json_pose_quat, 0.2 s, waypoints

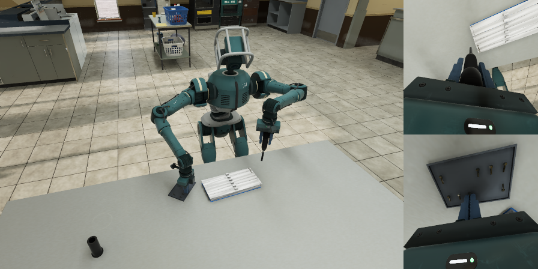R 491 -405 16, 0 -1 -100, -78 62 0, 2. L 501 21 265, 0 0 -100, -50 -87 0, 35. Base. Camera 1366 -572 999, -79 23 -57, 28 96 0
{"right": {"position": [0.491, -0.405, 0.016], "rotation": [0.001, 0.436, -0.900, 0.002], "gripper": 0.002}, "left": {"position": [0.501, 0.021, 0.265], "rotation": [0.001, -0.966, 0.259, 0.001], "gripper": 0.035}, "base": [0.000, 0.000, 0.000]}

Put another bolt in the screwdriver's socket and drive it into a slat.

{"right": {"position": [0.490, -0.404, 0.028], "gripper": 0.000}, "left": {"position": [0.501, 0.020, 0.266], "rotation": [0.001, -0.966, 0.260, 0.001], "gripper": 0.000}}
